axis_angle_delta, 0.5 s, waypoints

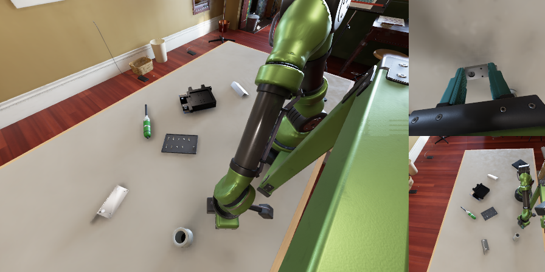R 35 357 49, 0 1 -100, -63 77 1, 39. Camera 28 444 537, 38 -45 -81, -76 -65 0

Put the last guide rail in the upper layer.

position: 15.7 -12.5 2.1; rotation: -0.09 -0.05 0.99 6.7; gripper: 2.9
